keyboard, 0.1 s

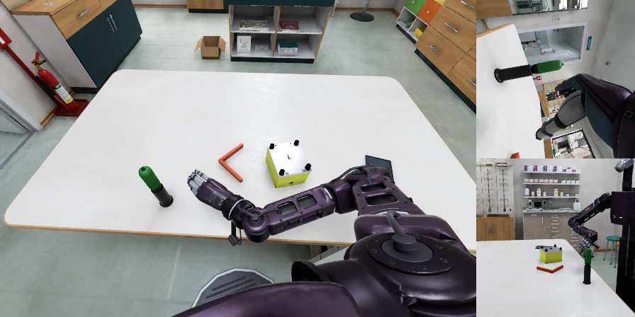R -98 508 268, -30 60 74, -85 -53 9, 79, tips 13 -7 104, 18 85 106, 3 84 105, -10 84 102, -24 84 88. Base. Head -18 54. Camera 1416, 0 81 59, 100 0 0

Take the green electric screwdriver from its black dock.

> a15 r1 s5 i5 q3 l3 x19 thumb 0 11 1 index 0 -6 1 middle 0 -3 0
